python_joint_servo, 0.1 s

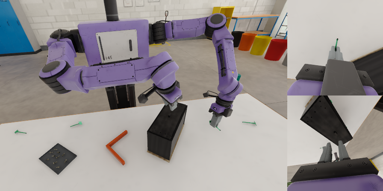R joints 78 4 104 73 -51 -102 -5, 462 127 1004, -26 36 -90, -95 -27 17, 24. L joints 112 59 31 93 -57 -50 38, 491 380 822, 6 -13 -99, 11 -98 14, 4. Torso joints 791. Base. Camera 824 -102 1334, -79 25 -56, 33 94 -4
right.servo_j([1.356, 0.078, 1.807, 1.280, -0.896, -1.784, -0.092])
right.gripper.move(0.024)
left.servo_j([1.946, 1.032, 0.533, 1.630, -1.002, -0.878, 0.668])
left.gripper.move(0.004)
torso.move(0.791)
base.move(0.000, 0.000, 0.000)

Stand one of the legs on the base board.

right.servo_j([1.350, 0.149, 1.827, 1.285, -0.848, -1.693, 0.120])
left.servo_j([1.892, 1.080, 0.681, 1.721, -0.974, -0.804, 0.391])
left.gripper.move(0.000)
